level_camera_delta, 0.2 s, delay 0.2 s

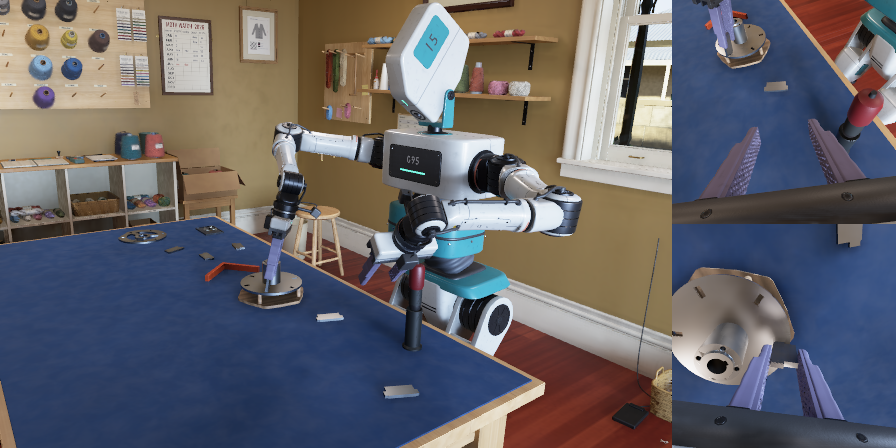R -169 525 1417, -21 97 -9, -5 -10 -99, 33. L 104 415 1117, -25 71 66, 93 0 36, 62. Base. Camera 622, 1 26 97, 100 -3 0

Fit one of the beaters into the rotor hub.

R493502497510500483490 L500500500 B500500500
